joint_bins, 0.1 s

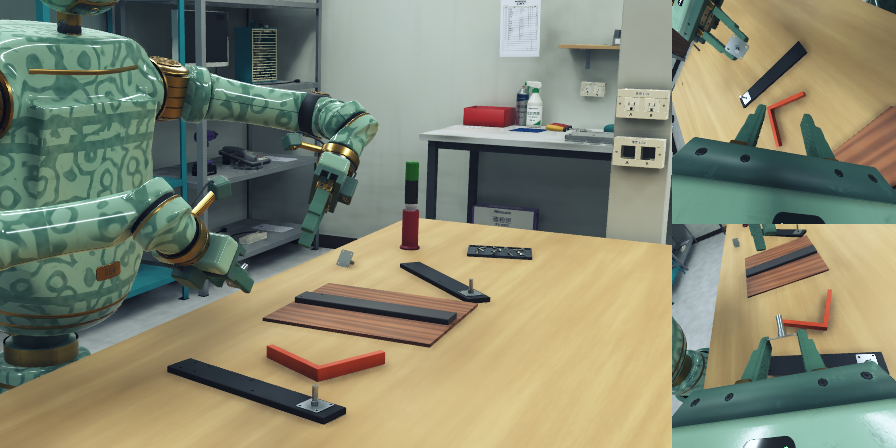R joints 57 52 -55 110 122 -66 -30, 463 -105 158, 2 81 -59, 100 -5 -3, 37. L joints 84 52 -79 109 127 -70 94, 470 109 189, -4 -67 -74, -46 67 -58, 50. Torso joints 276. Base. Camera 1165 -1198 502, -43 88 -20, 89 45 2

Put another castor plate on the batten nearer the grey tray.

128 124 129 126 127 130 125 63 126 124 125 125 127 142 153 115 128 128 128 128
